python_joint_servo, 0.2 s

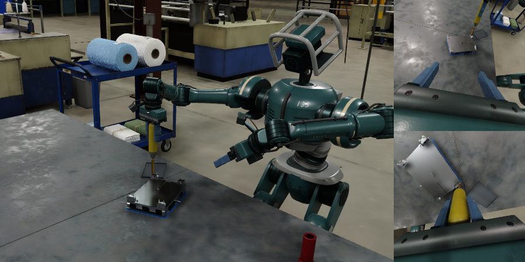R joints 71 67 -51 98 -95 111 26, 440 -399 221, 0 -1 -100, 1 -100 1, 34. L joints -64 142 65 88 155 -51 -64, 513 48 296, 1 -78 -63, -100 -2 0, 90. Torso joints 338. Base. Camera 1440 791 816, -68 -65 -34, -70 72 3
right.servo_j([1.238, 1.167, -0.899, 1.703, -1.661, 1.945, 0.460])
right.gripper.move(0.034)
left.servo_j([-1.115, 2.481, 1.132, 1.536, 2.710, -0.891, -1.111])
left.gripper.move(0.090)
torso.move(0.338)
base.move(0.000, 0.000, 0.000)

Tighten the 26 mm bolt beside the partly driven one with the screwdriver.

right.servo_j([1.227, 1.171, -0.903, 1.705, -1.664, 1.932, 0.457])
right.gripper.move(0.000)
left.servo_j([-1.115, 2.484, 1.132, 1.533, 2.711, -0.893, -1.110])
